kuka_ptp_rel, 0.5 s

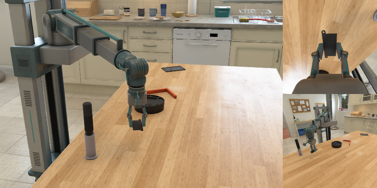R joints 43 84 168 168 0 -84 27, 629 -533 98, -1 1 -100, -94 -35 1, 39. Torso joints 685. Base. Camera 954 -1681 674, -24 90 -36, 97 25 -2

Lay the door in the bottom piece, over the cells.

PTP_REL {A1 -6.47, A2 -0.70, A3 -38.4, A4 -38.5, A5 0.74, A6 -0.72, A7 37.10}
GRIP(33.2)
